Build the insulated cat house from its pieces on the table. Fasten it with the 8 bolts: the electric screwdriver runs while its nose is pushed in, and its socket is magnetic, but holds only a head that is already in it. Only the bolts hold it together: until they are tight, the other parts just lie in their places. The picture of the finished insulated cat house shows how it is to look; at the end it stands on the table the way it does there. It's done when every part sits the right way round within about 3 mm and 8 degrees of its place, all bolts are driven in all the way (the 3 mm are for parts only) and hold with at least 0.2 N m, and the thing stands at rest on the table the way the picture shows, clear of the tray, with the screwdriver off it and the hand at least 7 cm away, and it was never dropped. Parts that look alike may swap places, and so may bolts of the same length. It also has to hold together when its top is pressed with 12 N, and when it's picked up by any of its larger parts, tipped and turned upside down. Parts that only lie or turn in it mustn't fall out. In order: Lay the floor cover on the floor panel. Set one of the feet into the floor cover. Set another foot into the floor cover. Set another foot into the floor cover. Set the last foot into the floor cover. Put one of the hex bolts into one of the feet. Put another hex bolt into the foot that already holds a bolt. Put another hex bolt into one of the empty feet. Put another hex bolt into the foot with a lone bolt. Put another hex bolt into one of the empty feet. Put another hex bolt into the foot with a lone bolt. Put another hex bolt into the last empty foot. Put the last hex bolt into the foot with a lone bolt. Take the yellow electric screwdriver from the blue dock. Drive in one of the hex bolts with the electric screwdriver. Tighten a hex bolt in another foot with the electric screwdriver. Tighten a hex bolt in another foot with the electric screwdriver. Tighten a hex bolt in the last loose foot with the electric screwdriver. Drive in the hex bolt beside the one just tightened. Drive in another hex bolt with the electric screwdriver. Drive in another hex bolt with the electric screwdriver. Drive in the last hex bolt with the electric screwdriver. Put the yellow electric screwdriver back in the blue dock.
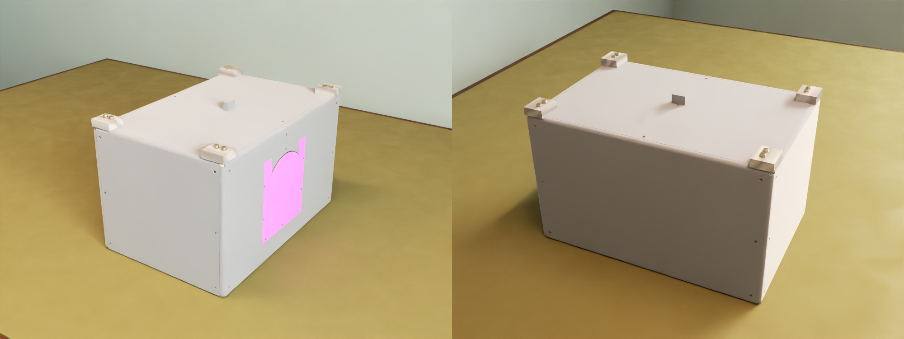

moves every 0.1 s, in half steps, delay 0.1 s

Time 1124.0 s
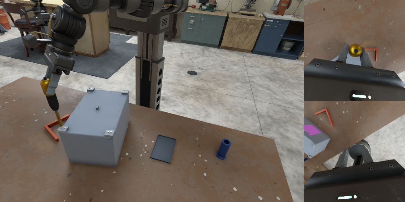C536 R358586500513597480427522564039e330511571 L420583366460588473444500583034e487523431

hold
hold
L503500500500500500500
L502496501
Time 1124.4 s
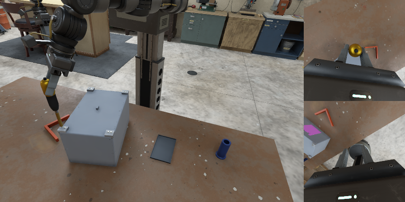C536 R357586500513597480427522564039e330511571 L420584366459588474447500585034e487523431

hold
hold
hold
hold
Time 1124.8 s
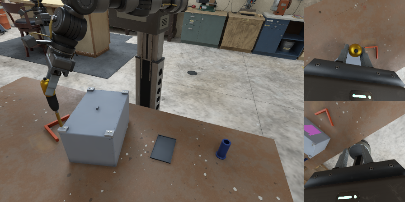C536 R357586500513597480427522564039e330511571 L420583366459588474447500585034e487523431

hold
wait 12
L502502501
L502506501
L502510501
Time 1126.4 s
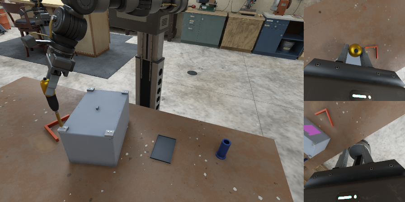C536 R357586500513597480427522564039e330511571 L420584367459588474447500585034e487523431

L501512498
L501512498
hold
L500510500
